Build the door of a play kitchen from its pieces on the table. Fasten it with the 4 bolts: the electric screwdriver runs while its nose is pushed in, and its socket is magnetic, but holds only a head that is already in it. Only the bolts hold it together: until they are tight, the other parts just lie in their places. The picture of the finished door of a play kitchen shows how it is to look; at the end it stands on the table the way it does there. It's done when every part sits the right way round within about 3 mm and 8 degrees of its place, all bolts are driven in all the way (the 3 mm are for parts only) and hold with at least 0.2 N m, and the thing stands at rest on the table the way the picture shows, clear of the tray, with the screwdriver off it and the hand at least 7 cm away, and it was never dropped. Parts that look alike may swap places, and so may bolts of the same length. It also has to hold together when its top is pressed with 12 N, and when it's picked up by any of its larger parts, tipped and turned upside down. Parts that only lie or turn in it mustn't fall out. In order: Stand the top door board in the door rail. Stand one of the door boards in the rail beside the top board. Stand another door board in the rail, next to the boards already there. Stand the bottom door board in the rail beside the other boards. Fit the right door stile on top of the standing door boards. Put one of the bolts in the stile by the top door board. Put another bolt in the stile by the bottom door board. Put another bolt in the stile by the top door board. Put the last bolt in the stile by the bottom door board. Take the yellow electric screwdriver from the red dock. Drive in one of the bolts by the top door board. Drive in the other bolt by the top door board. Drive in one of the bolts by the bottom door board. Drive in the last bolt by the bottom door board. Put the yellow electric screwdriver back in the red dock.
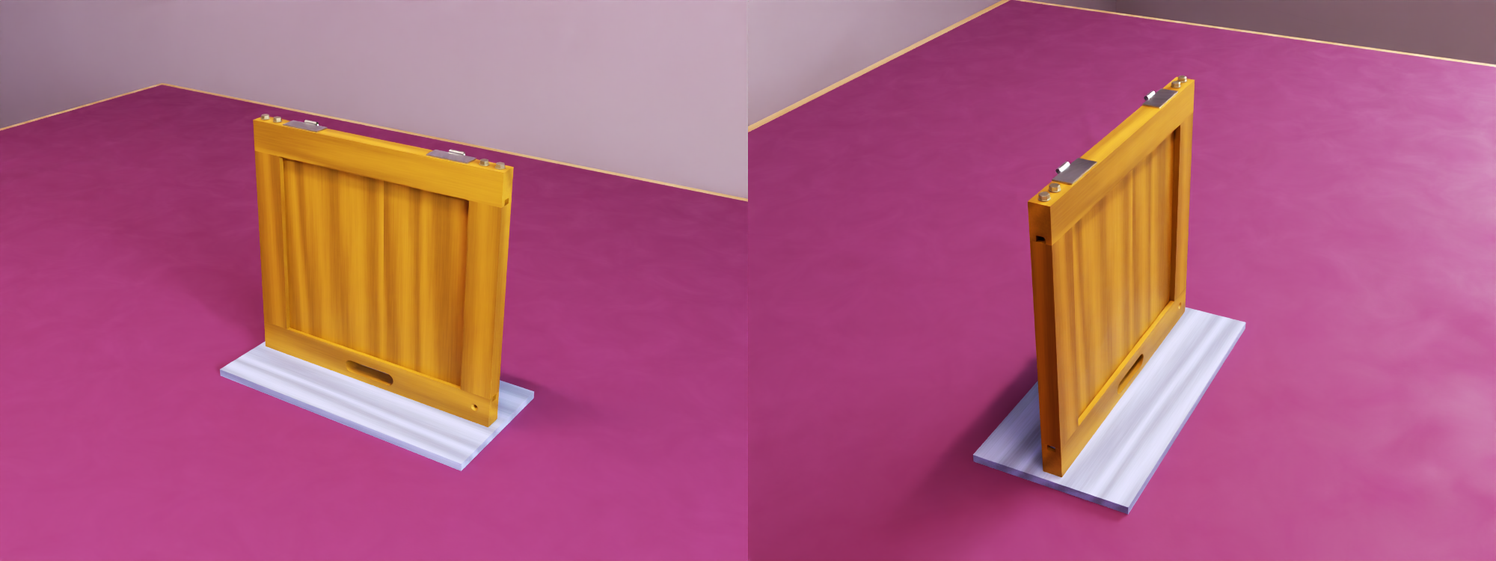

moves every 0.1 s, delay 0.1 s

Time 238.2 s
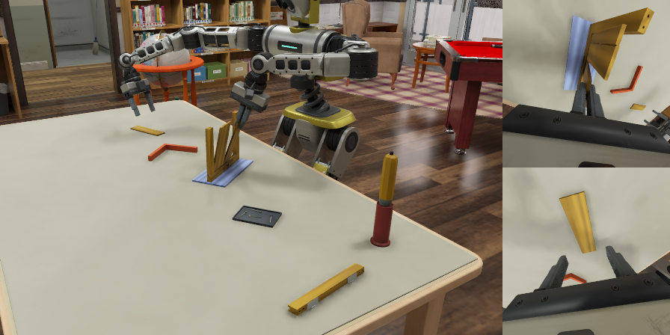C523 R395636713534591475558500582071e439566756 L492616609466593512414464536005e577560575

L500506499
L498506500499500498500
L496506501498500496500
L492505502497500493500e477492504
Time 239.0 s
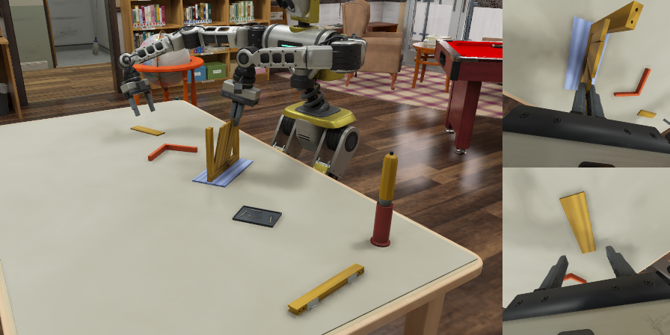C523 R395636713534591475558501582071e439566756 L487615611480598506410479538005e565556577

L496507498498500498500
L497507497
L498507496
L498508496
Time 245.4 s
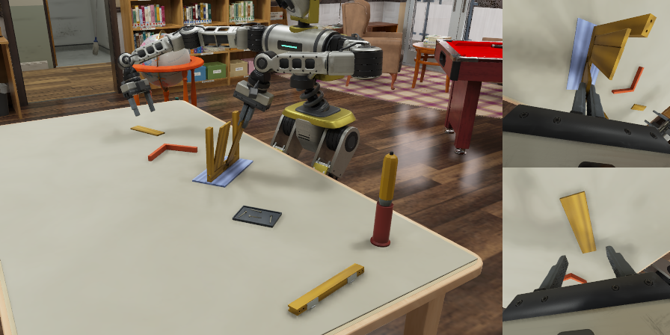C523 R395636713534591476558500582071e439566756 L494615607467594511413465536005e580559575

hold
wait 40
L497501501
L493502501
L492504502
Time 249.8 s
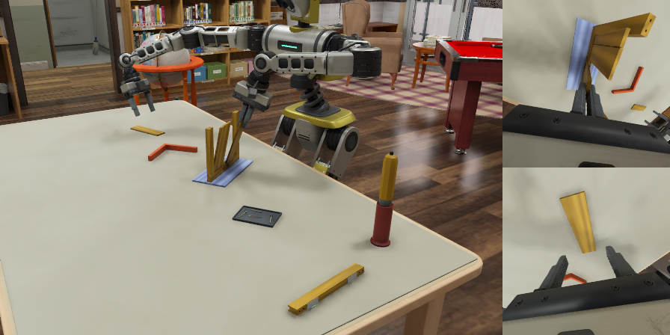C523 R395636713534591476558500582071e439566756 L493616608467594511413465536005e578559575

L493504502
L494506502
L495508501
L496509500
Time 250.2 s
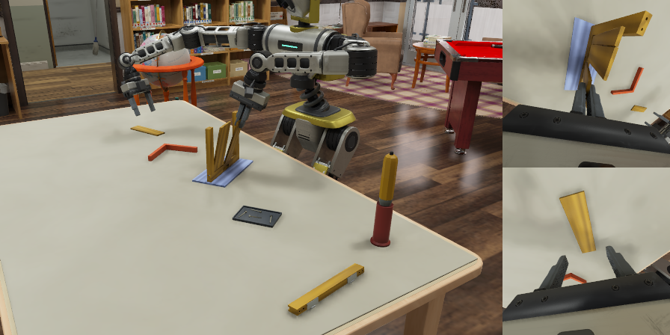C523 R395636713534591475558501582071e439566756 L492615608468594510413467536005e576559575

L498510500
L499511500
L499511500
hold
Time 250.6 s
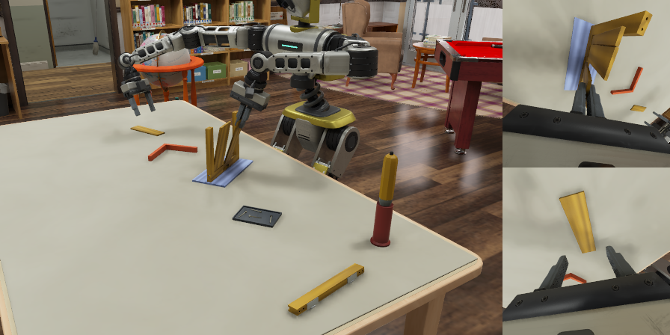C523 R395636713534591475558501582071e439566756 L492615608467594510413466536005e577559575

L498511500
L496511500500500499500
L493511501499500497500
L489510503497500494500
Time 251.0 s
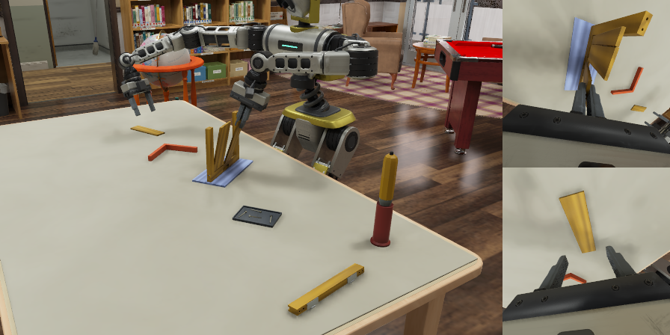C523 R395636713534591475558501582071e439566756 L492615608469595509413468536005e575559575

L486510504495500492500
L486509504495500491500
L488509503496500492500
L491510501497500496500
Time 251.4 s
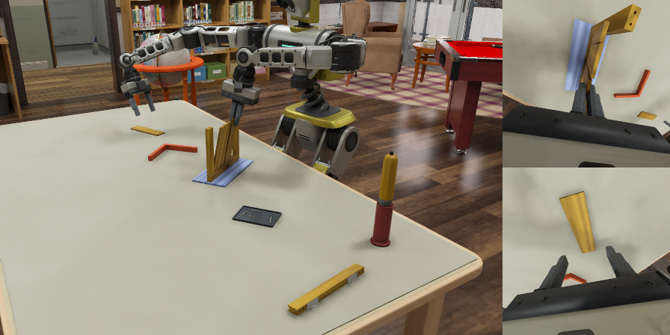C523 R395636713534591475558501582071e439566756 L487614610482598503409482538005e562555578

L495511498499500499500
hold
L497512496
L497512496499500501500
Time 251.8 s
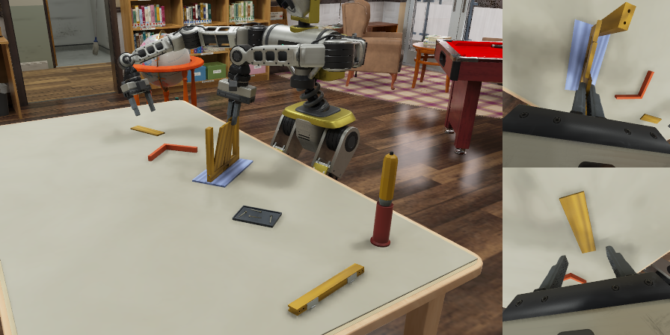C523 R395636713534591475558501582071e439566756 L486614610483599503409484538005e560555579

hold
hold
hold
hold
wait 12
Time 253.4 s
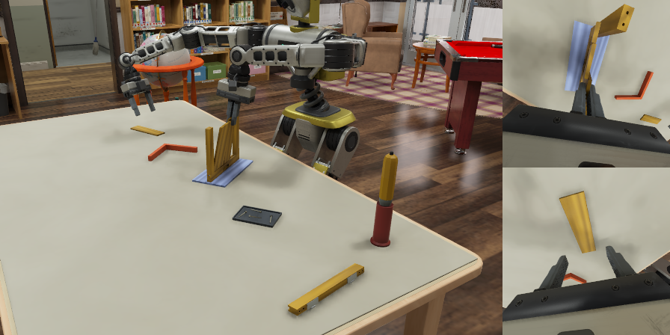C523 R395636713534591475558501582071e439566756 L486614610483599502409484539005e560555579

hold
hold
hold
hold
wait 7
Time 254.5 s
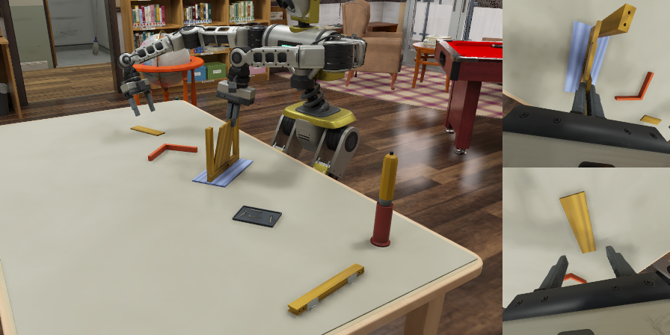C523 R395636713534591475558501582071e439566756 L485615610483598502409483539005e560556579

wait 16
L499506499
L499504499
L500502499
L502500499500500501500
L504499498501500503500
L507500497502500504500
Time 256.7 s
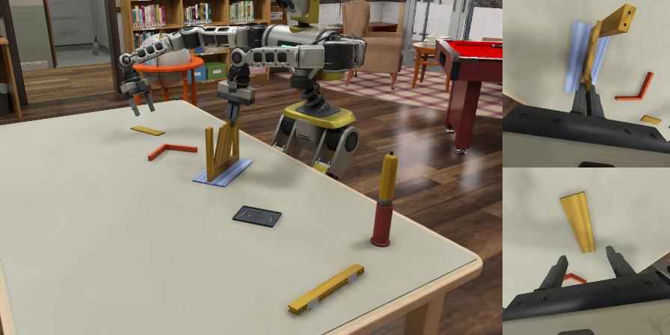C523 R395636713534591476558500582071e439566756 L486615610482598502409483539005e561556579

L509500497502500505500
L509501497502500505500
L510500497502500504500
L510500498502500504500
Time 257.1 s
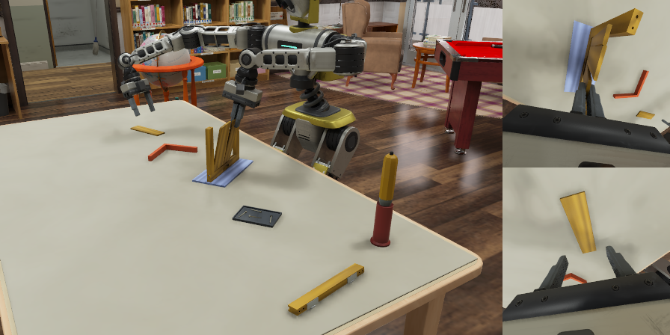C523 R395636713534591475558500582071e439566756 L489615609474596505411474538005e569557576

L510501498502500504500
L508501498502500504500
L506500498502500504500
L505500498501500503500
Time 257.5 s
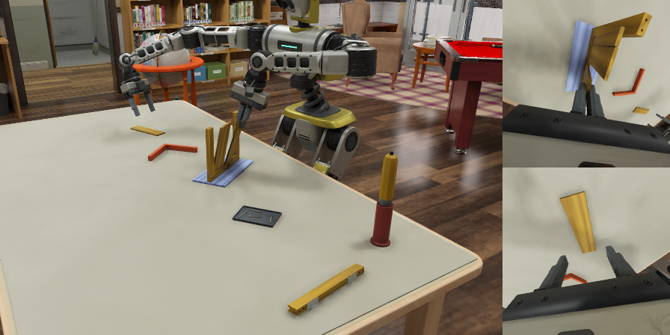C523 R395636713534591475558500582071e439566756 L493615607468594508413467537005e578559575

L503500499501500502500
hold
hold
hold
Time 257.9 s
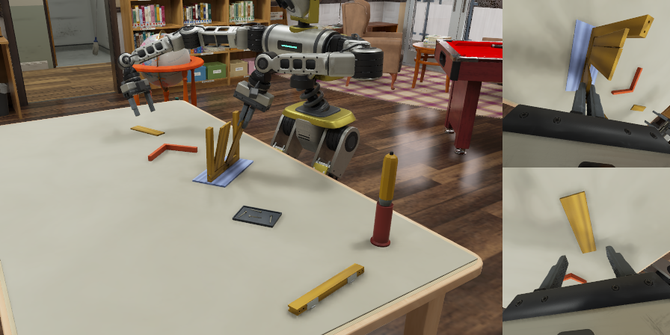C523 R395636713534591476558500582071e439566756 L494615607465593509414464536005e580560575

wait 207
L499499501
L497499502e496495501
L495499502
L495500502
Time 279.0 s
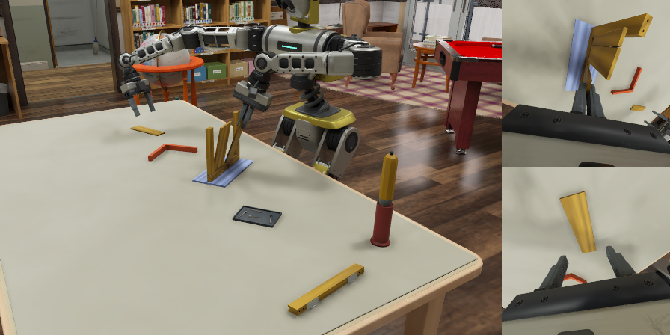C523 R395636713534591476558500582071e439566756 L493615608465593509414464536005e579559575

L497501502
L499503501
L500503501
L501503500
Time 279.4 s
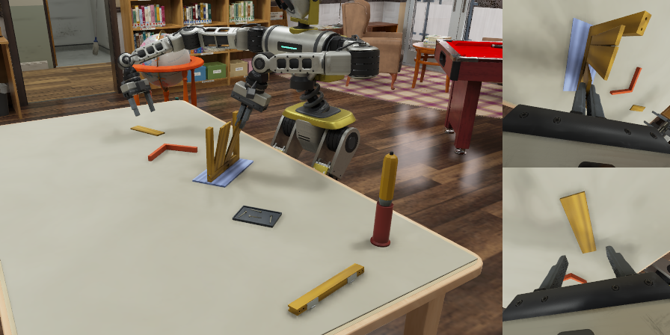C523 R395636713534591475558500582071e439566756 L492616608465593509414464536005e578559575

L502502500
hold
L502500499
L501500499500500499500
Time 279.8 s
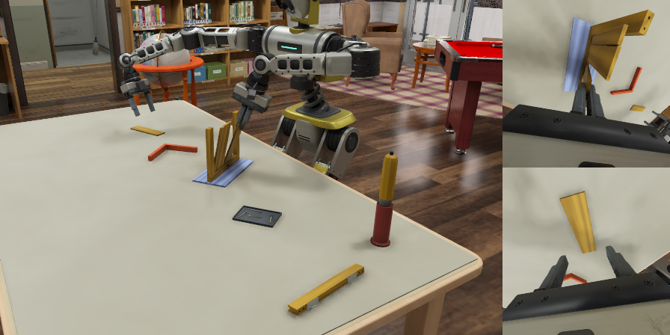C523 R395636713534591475558500582071e439566756 L493616608465593509414464536005e578559575

L498500501499500497500
L495500502498500495500
L490499503496500492500
L488497503496500490500
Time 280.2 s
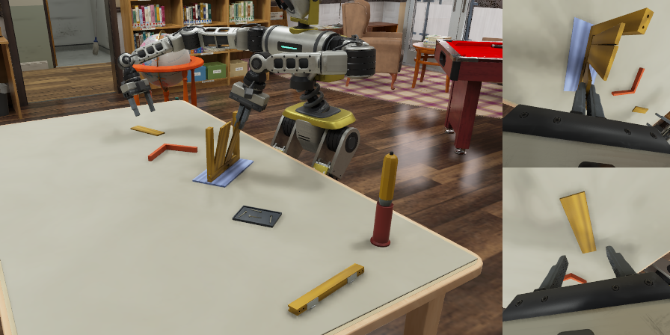C523 R395636713534591476558500582071e439566756 L491616609471596507412471537005e572558576

L487496503495500490500
L489497502496500492500
L493498500
L496499499499500499500
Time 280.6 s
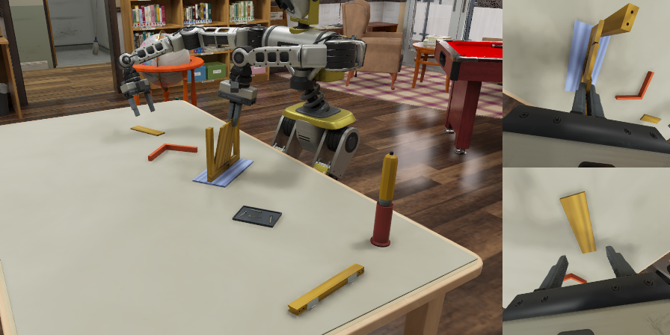C523 R395636713534591476558500582071e439566756 L486615610483599502409484538005e561555579

L498500499
L499501499
hold
hold
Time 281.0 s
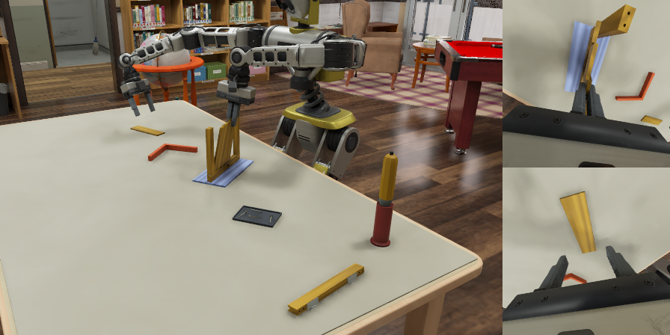C523 R395636713534591475558500582071e439566756 L486615610483599502409484539005e561555579

L499501499
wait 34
L500500499500500500531
hold
hold
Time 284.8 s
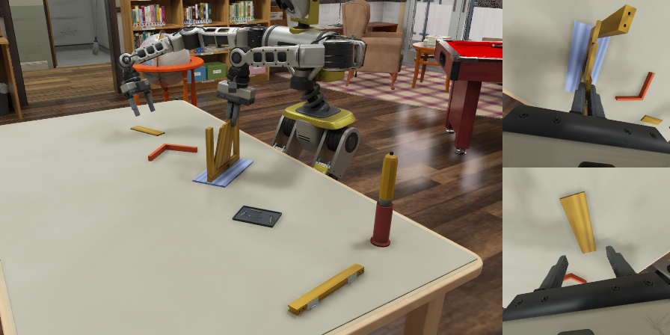C523 R395636713534591476558500582071e439566756 L486615609484599502409484539036e561555579

hold
hold
hold
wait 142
R500499500500500501500
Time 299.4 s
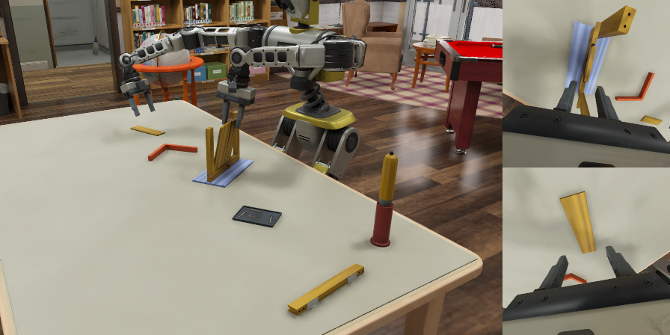C523 R395636713534591476558500582071e439566756 L486615609483599502409484539036e561555579

R506491496500500504500 L501493499
R513481491499501507500 L503483499
R519473488499502510500 L504476498
R522469487499503511500 L506474497499500501500
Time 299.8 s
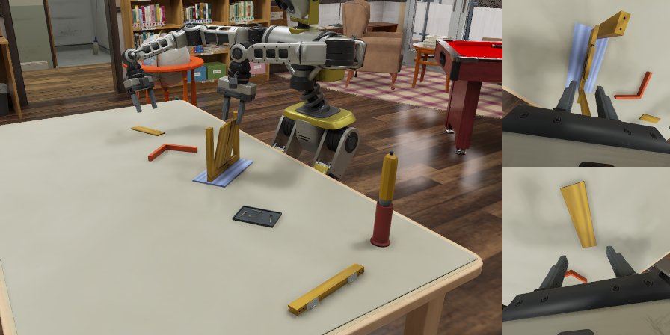C523 R400629710525593474558507581071e443563766 L487609609483599502409484539036e562552579

R522467486499503512500 L511476493498500501500
R523466484499502512500 L518479488497500501500
R523467484499502512500 L527484482496501502500
R523467484499502512500 L535487477494501503500
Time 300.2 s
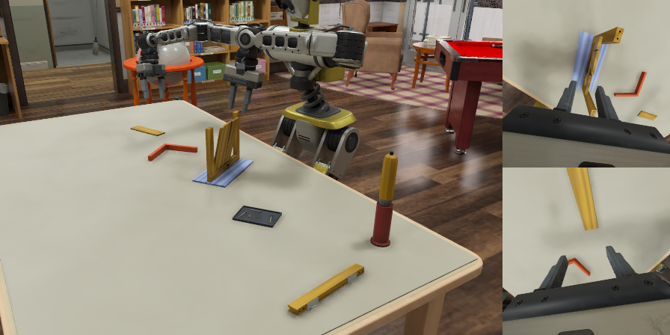C523 R409614703506596472559519578071e450562776 L494600604481598498410483540036e572549577

R524466484499503512500 L539487473493501503500e548496495
R524465484499503512500 L540486471492501503500
R523466484499502512500 L541486471492501503500
R522467485500502512500 L541487473492501503500
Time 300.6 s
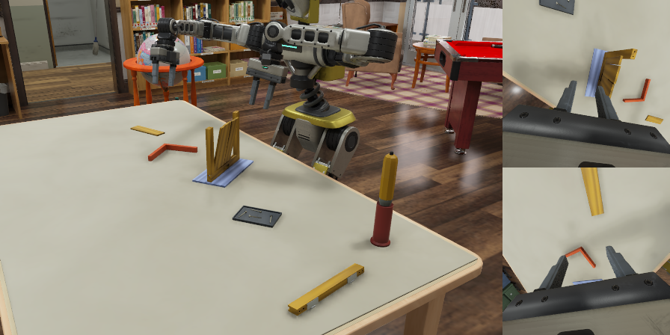C523 R418601697489595471558530576071e452561779 L509595593476596488411483543036e588548576

R522468486500502511500 L541486472492501503500
R522471488499502510500 L541485471492501503500
R518477491499502508500 L539487472493501502500
R511484493500501506500 L535490474493501502500
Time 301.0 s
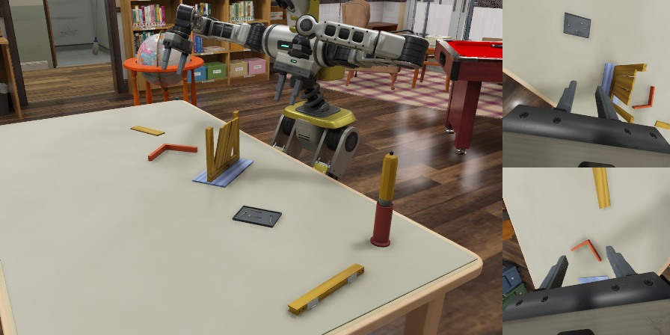C523 R428588692472592471555540573071e451559777 L527589581471593478413484546036e610552580

R505492496 L527492479494500501500
L518493486496500501500
R500500500 L509496493
hold
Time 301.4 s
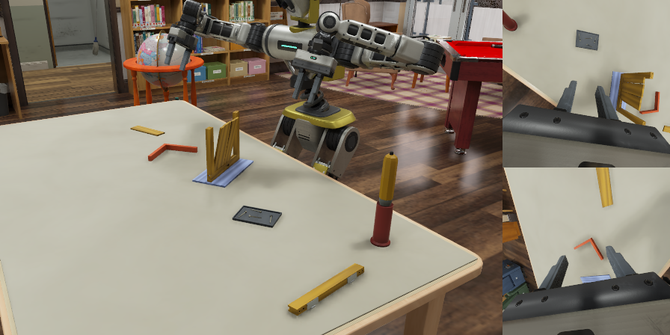C523 R430585690469591471554542573071e450557775 L538585573469590471414485548036e624558586

L500500499
hold
hold
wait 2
R500500501 L499500501 B499500497
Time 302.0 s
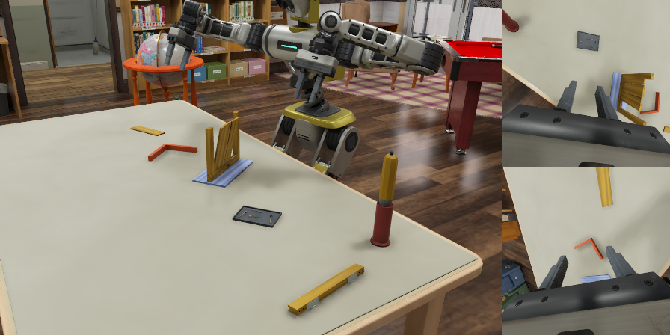C523 R430585690469591471554542573071e450557775 L538585573469591471413486548036e624558586

R500500504500501500500 L496500501500501500500 B497500491
R500500509500502500500 L492500502500502500500 B495500483
R499500513499503500500 L488499502500503500500 B493500475
R499500514499503500500 L486499503500503500500 B490500467
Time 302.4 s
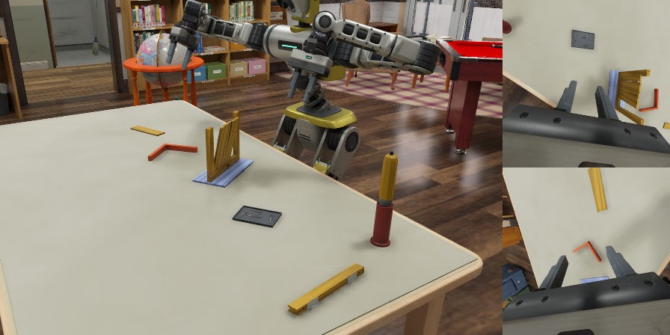C523 R431585701467591473559542569071e457558784 L531585576467591474417486554036e617557583

R500500515500503500500 L485500504500503500500 B488501460
R502499515500503500500 L486500505500504500500 B486501454
R502500514500503500500 L487500504500504500500 B484501448
R502500513500503500500 L488500505500503500500e490493498 B482501442
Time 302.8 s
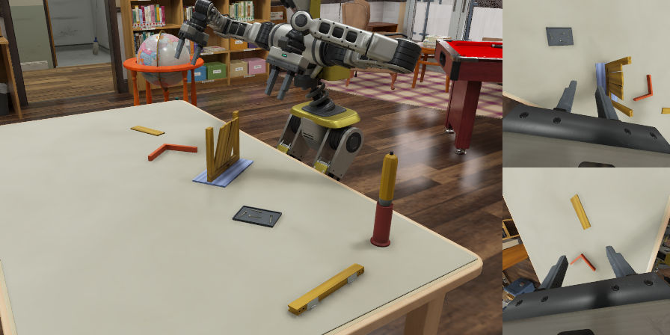C523 R438585728463591479570542557071e478561804 L513585586463591481429486569036e600555578

R503500513500503500500 L488499506500502500500 B481501436
R503500512501503500500 L489499507500502501500 B480501431
R503500511501503500500 L491501506500503500500 B478501427
R504499509500503500500 L493500505 B477502423
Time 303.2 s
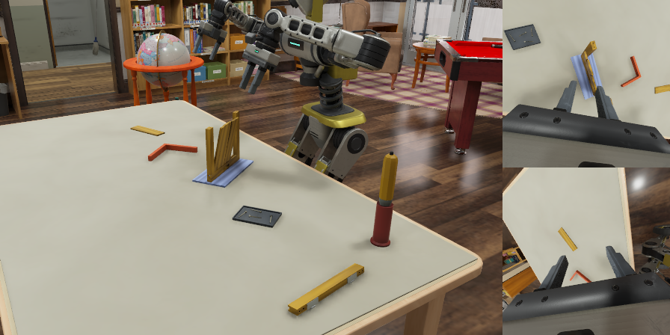C523 R456585761459591490582542538071e512563824 L494585606459591490447486584036e577552577

R504499508 L494500505500502501500 B476502420
R503500506500501500500 L495500505500502501500 B476502418
R503500504500501500500 L497500504 B475502417
R503500503 L498499503 B475502417
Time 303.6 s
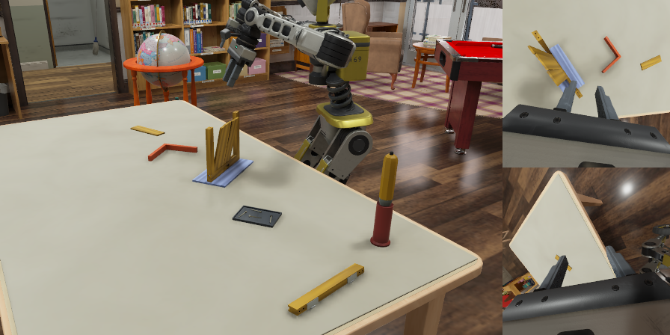C523 R481585789458591499589542518071e545565835 L481585630458591500469486594036e559552580

R502500502 L499500502 B475502417
L499500501500501500500 B475502417
B476502418
R499500499 L501500498500500500500 B477501421
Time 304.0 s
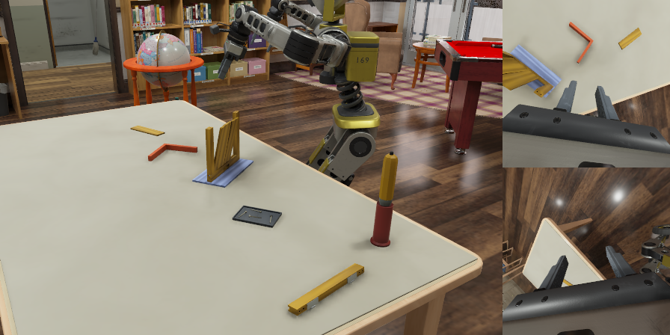C523 R520585814459590511590542492071e600565839 L475585661460591512497486599036e532551594

R497500497 L501500496500499500500 B477501424
R495500497 L502500495500498500500 B478501427
R494500496500499500500 L502500493 B479502431
R492500496500498500500 L501500491500499500500 B481501437
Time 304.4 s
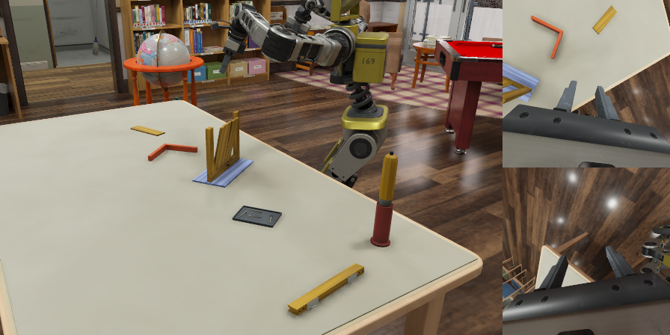C523 R552585824462590520586542473071e636564833 L477585684463591520517486597036e519552606

R491500496500498500500 L501500490500498500500 B483501442
R490500496500498500500 L501500490500497500500 B485501448
R489500496500497499500 L501500489500497500500 B486501454
R488500496500497499500 L501500487500497500500 B488500461
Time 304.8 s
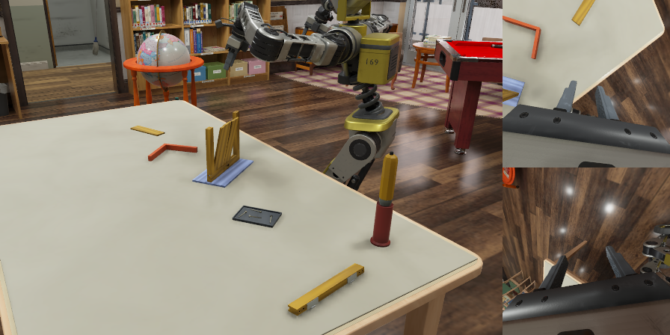C523 R574585826465591524583542462071e659562824 L481585696466591524529486595036e512553614

R488500496500497500500 L501500487500497500500 B491500468
R486500497500497500500 L500500486500497500500 B493500476
R485500496500497500500 L499500485500497500500 B495500484
R485500495500496500500 L500500484500497500500 B497500492
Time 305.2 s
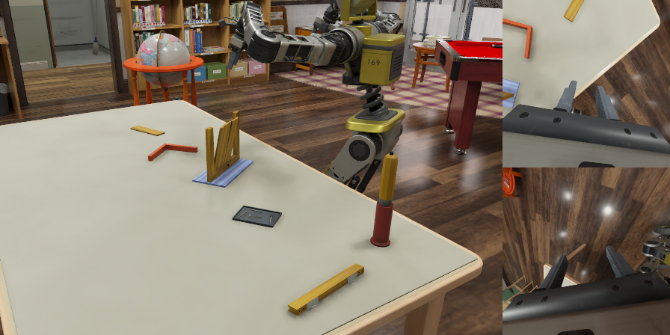C523 R580585825466591525581541459071e666560821 L483585698466591525532486594036e511555616

R485500496500496500500 L501501485500497500500
R487500497500497500500 L500501487500497500500
R491500498 L500500491500498500500
R496500499 L501500496500499500500
